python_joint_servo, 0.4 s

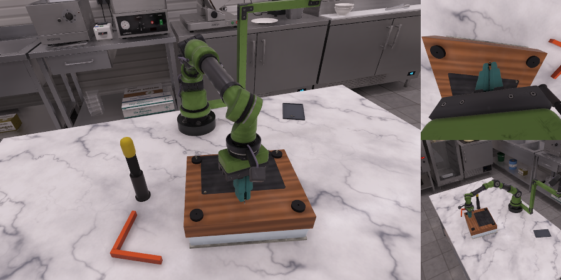R joints 7 49 19 52 -43 93 153, 568 14 154, 4 0 -100, 13 -99 0, 5. Camera 941 -127 592, -80 16 -58, 23 97 -5
arm.servo_j([0.122, 0.862, 0.328, 0.913, -0.746, 1.629, 2.667])
arm.gripper.move(0.005)

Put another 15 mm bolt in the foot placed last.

arm.servo_j([0.279, 0.814, 0.297, 0.978, -0.709, 1.615, 2.605])
arm.gripper.move(0.003)
